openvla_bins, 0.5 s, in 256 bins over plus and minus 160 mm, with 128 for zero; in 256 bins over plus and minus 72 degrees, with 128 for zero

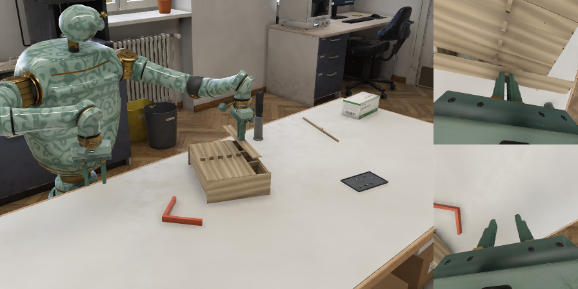R -369 108 1390, 1 91 41, -97 10 -20, 39. L 92 -30 1720, 0 91 41, -32 -39 86, 7. Base. Camera 834, 0 -91 -41

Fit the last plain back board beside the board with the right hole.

128 128 128 128 128 128 91 128 128 128 128 128 128 0 140 150 123
